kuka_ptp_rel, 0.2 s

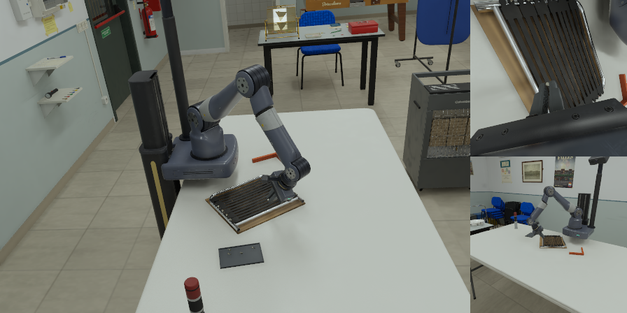R joints 42 61 80 -1 75 -72, 325 -239 66, -46 39 -80, -37 73 57, 6. Torso joints 531. Base. Camera 399 -1564 986, -13 87 -48, 99 9 -10

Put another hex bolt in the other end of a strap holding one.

PTP_REL {A1 -8.72, A2 -2.24, A3 5.44, A4 -4.16, A5 -4.73, A6 11.18}
GRIP(0.2)
